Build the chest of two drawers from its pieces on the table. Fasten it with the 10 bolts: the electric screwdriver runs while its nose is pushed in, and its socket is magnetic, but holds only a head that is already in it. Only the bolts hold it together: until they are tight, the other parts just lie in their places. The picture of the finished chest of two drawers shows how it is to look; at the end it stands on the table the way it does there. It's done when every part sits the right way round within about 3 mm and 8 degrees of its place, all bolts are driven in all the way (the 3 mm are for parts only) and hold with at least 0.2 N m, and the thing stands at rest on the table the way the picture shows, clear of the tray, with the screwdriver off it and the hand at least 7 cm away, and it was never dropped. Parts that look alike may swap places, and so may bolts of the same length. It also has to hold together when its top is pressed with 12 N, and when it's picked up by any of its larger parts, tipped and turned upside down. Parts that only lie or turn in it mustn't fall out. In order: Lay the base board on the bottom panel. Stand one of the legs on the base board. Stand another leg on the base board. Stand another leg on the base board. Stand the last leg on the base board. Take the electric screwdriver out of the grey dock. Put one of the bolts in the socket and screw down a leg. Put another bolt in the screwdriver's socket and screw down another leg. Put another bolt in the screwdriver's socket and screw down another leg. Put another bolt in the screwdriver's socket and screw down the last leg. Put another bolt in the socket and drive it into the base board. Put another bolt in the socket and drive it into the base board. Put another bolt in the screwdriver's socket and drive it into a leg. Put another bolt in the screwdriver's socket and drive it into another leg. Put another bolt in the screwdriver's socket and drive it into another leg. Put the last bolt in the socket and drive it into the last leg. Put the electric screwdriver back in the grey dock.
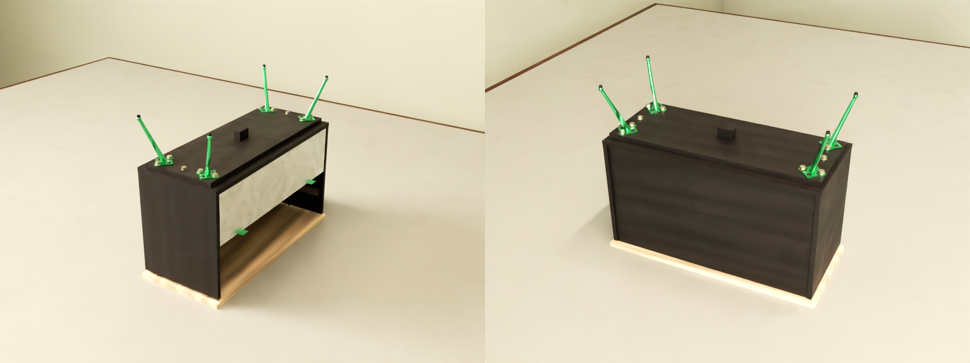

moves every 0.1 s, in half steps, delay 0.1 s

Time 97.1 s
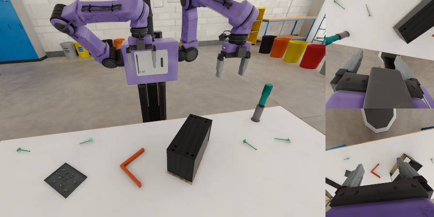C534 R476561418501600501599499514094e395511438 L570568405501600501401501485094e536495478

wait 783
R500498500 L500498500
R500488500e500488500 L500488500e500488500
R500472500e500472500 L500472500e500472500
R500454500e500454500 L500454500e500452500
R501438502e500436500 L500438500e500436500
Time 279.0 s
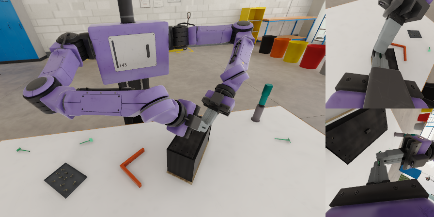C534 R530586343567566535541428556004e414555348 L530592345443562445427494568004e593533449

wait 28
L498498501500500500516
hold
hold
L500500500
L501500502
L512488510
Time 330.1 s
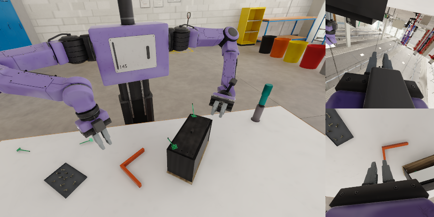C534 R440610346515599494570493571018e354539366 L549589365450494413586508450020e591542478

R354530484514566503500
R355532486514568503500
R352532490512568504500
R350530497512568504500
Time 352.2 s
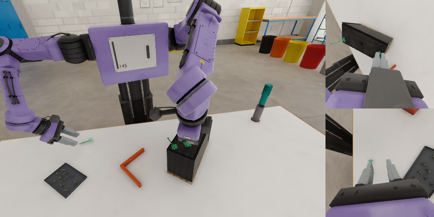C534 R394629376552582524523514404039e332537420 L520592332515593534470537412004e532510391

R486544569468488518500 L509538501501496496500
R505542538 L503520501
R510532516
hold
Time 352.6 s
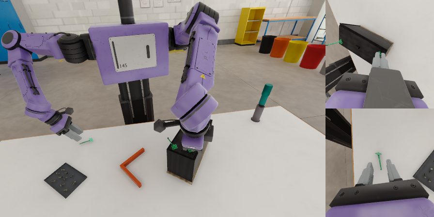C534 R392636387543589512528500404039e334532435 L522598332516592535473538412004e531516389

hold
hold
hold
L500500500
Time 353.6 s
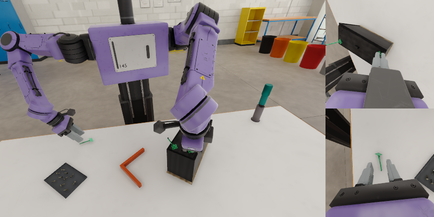C534 R392637387543590512528500404039e333533434 L521598332516592535473538412004e530516389

hold
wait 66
L500502500499502498500
L498510501497508499500
L496516501495512498500
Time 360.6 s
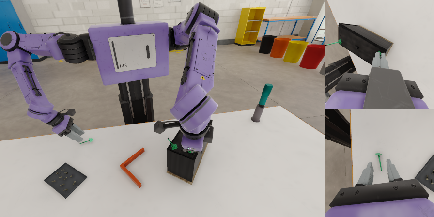C534 R392637387543590512528500404039e333533434 L521598331517592535473538412004e530516389

L496518501493512498500
L498516501
L500512500
L500510500
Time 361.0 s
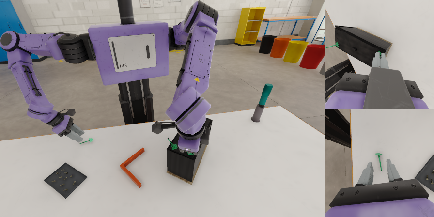C534 R392637387543590512528500404039e333533434 L521601332520593531468536412004e530515389

hold
hold
hold
hold
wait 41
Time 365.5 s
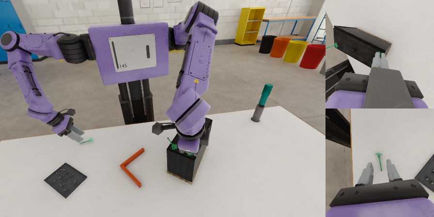C534 R392637387543590512528500404039e333533434 L521602332520593531468536412004e530515389

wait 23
R500500500498500501490
R503508501e500508500
R508518504500500500479 Le504504501
R512530504e496518476
R517540505500498500500
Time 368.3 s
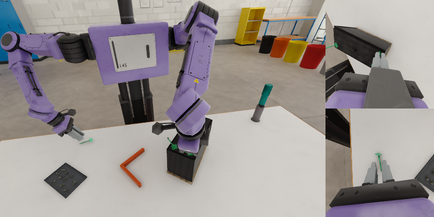C534 R393638388543590512528499404017e333534434 L521602332520593531468536412004e530515389

R517540505
R517536505
R512526504
hold
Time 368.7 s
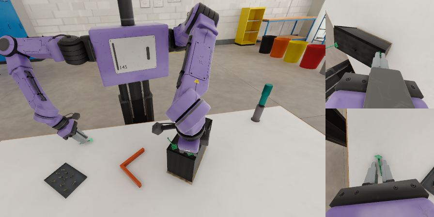C534 R395645388543590512529499404017e332537427 L521602332520593531468536412004e531516389

hold
hold
hold
R500500500500500500483
hold
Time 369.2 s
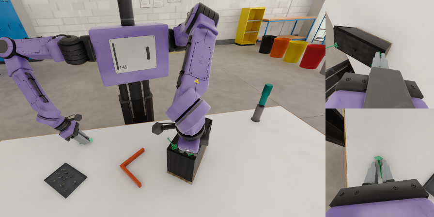C534 R396646389542590512529499404017e332538426 L521602332520593531468536412004e531516389

hold
hold
hold
hold
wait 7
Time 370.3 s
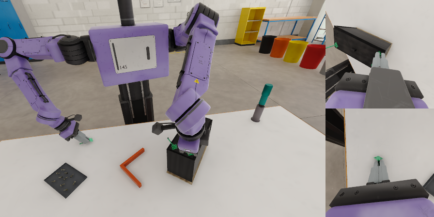C534 R396646389543590512529499404004e332538426 L521602332520593531468536412004e531516389

hold
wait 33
L500502500500500500514
L500502500500500500505
hold
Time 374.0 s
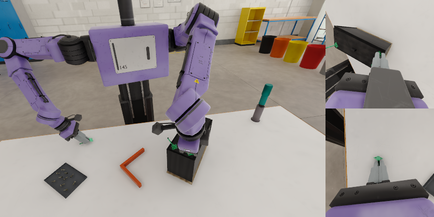C534 R396646389543590512529499404004e332538426 L521602332520593531468536412018e531516389

hold
hold
hold
L500500500500500500511
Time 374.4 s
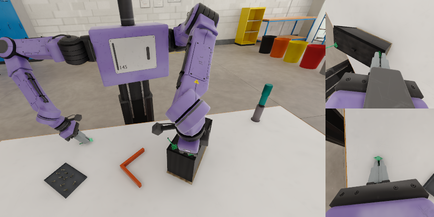C534 R396646389543590512529499404004e332538426 L521602332520593531468536412007e531516389

hold
hold
hold
R498488501
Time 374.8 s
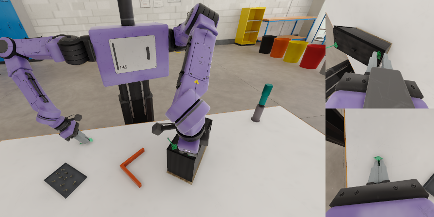C534 R396646389543590512529499404004e332538426 L521602332520593531468536412018e531516389

R493468498
R497450491498496501500
R505440477496490501500
R528448454494476500500
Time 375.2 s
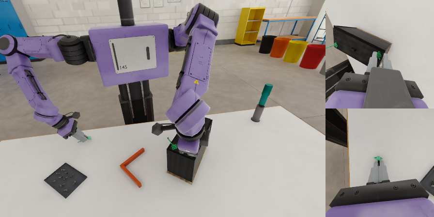C534 R395641388542590512530499405004e332536429 L521602332520593531468536412018e531516389

R553462430490462502500
R576478411486452503500
R589484400482446502500
R596484402478444504500
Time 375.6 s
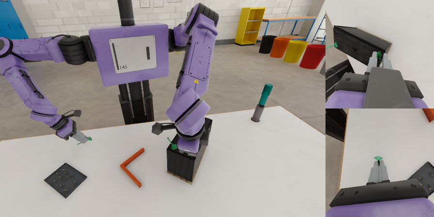C534 R403636378539591515548494412004e332537421 L521602332520593531468536412018e531516389

R600476405477446506500
R603470410473446508500
R607464413474448509500
R610460416470448511500
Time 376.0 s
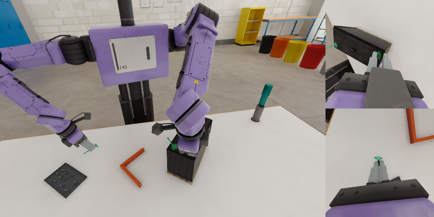C534 R418632363531594515572487432004e335542395 L521602332520593531468536412018e531516389

R610454422468450512500
R612450432466450512500 L499488496
R614444440466452512500 L495470493
R617440447464452513500 L490448491
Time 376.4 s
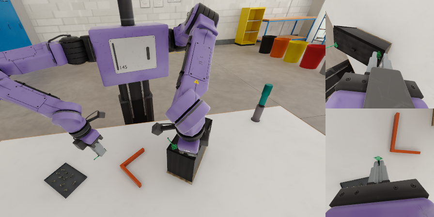C534 R436626351522597506589483457004e347542374 L521601331520593531468536412018e531516389

R620434455462452514500 L487434492499500504500
R623430464460454514500e618468415 L485428512499496515500
R624428472459454515500 L485428546500492530500
R625428482457456516500 L481430577498492541500e591414565
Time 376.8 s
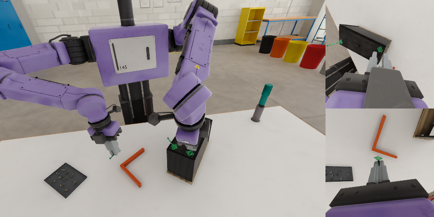C534 R454616344514599491598484485004e364538358 L518592331516594531468534412018e530512391

R626430495455456516500e636456447 L471426596496494548500
R626432508453456517500 L461426599494498547500
R624432519450454516500 L453434593491500541500
R622432531450454516500e650448486 L455460576494502532500
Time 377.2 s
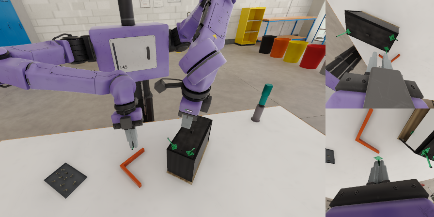C534 R473605343510595471599493511004e385531349 L514580345493596528463524410018e544499401

R617436543449454516500 L465494555497502520500
R613444553449456516500e652454513 L478518533
R608454559449458516500
R595464557454462514500e633468533
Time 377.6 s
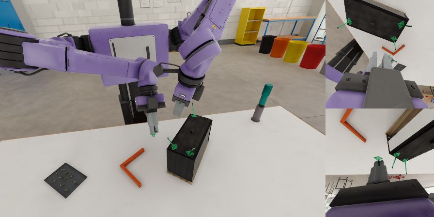C534 R492596349511585448593509535004e409523347 L509578353482595526460517410018e552493410

R578470551462468512500
R555480540473476508500
R532488523
hold
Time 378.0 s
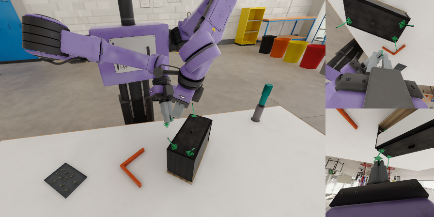C534 R504591357516574434585523547004e428518352 L509579354482595526460517410018e552494409

R503498503
hold
hold
hold
hold
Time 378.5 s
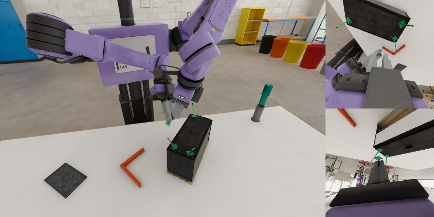C534 R505591357517573434584524548004e430517353 L509579353482595526460517410018e552494409

hold
hold
hold
R500500500
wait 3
L496508501501498502500
L495522504503496503500
L492534507
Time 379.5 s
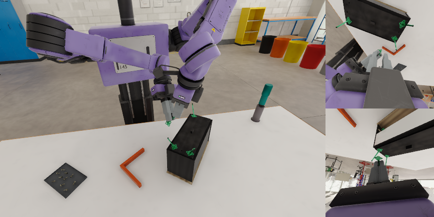C534 R504591357517573434584524548004e430517353 L509580354481594527461518410018e552494409

L490538508e507520489
L492532507
hold
hold
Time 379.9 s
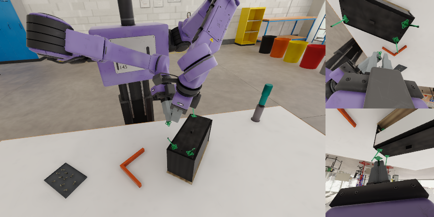C534 R505591357517573434584524548004e430517353 L507585355480594528461518410018e553496408

hold
hold
L500500500500500500482
hold
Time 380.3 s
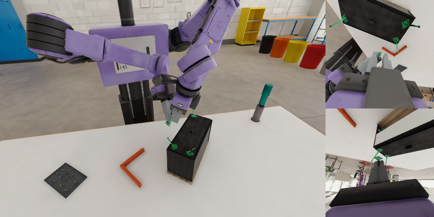C534 R505591357517573434584524548004e430517353 L507586355480594527461518410018e553497408

hold
hold
hold
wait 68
R500500500500500500516
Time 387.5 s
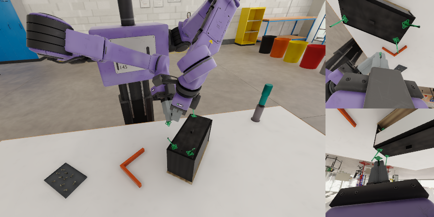C534 R505591357517573433584524548004e430517353 L507586355480594528461518410004e553497407

hold
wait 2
R499496503
R495482517
R487466530e499474509
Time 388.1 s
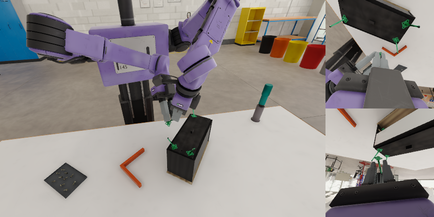C534 R505591357517573434584524548020e430517353 L507586355480594527461518410004e553497408

R477462530502494506500
R466472517507490514500 L501500504499500503500
R448498478515480529500e433514473 L516502514493506505500
R433526443523470541500 L534506524486516507500
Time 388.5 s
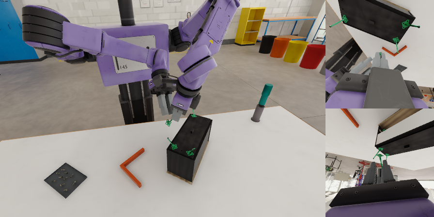C534 R501586361516574435582527551020e426514353 L507586355480594527461518410004e554497408

R417550422528462547500e380566456 L558508537477528513500
R407560414532458548500 L575510548467536516500
R399564420533454544500e366572476 L587512558461544516500
R394564425533452539500 L591510563455548516500
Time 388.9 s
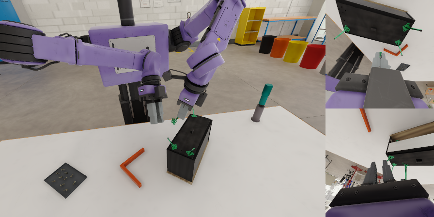C534 R490591352509585448565535568020e411521348 L515587359477595520450506413004e563497416

R390568431531450533500e368568501 L591510565450550514500e615550648
R388570436532450529500 L589510564446548511500
R384572444530450523500 L588508562443546508500
R385568452528450520500e386552531 L585506559442542504500
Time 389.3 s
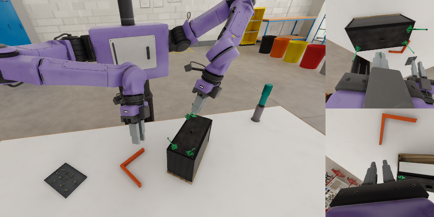C534 R473602340504594466538531587020e391532347 L529589369472596501431480431004e581503438

R391564463524452515500 L577504553444538499500e558672685
R399560473521456512500 L566504547447532496500
R398560477520458510500 L558508537453528494500
R391562480520458508500e416528549 L553520530457522492500e460726621
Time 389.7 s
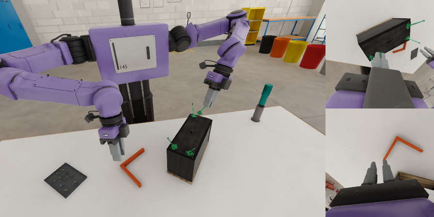C534 R456612334502598480511519597020e374539352 L542589378468592478419461457004e592527467

R379564482519456506500 L547532524466516493500
R370562487518454502500 L534544518478508493500
R364558494517452500500 L520542510
R362554501515452499500 L510532505497500497500
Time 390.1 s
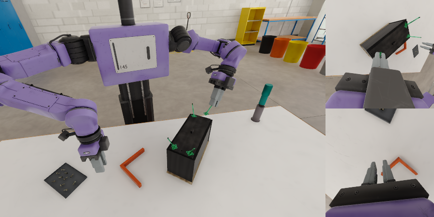C534 R438621331503600491488509599020e360543360 L550593382467586462414456475004e586558484

R362552505513452500504
R362550512510454498500 L503508501
R366548516510456498500
R373546518508458497500
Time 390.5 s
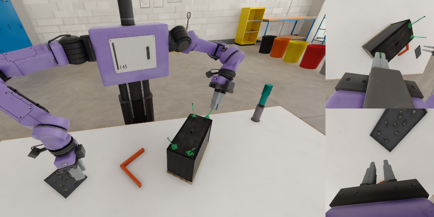C534 R417630331505600500463502593024e348544372 L551597383468586461413456476004e584561486

R391548516506464498500
R426552512504476499500
R458548507502486499503
R482534502
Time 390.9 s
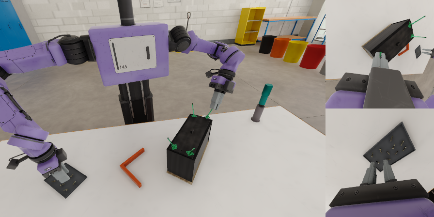C534 R399637333506600504445500584024e342543382 L551597383468586461413456475004e584561486

R494518500500498500495
hold
hold
hold
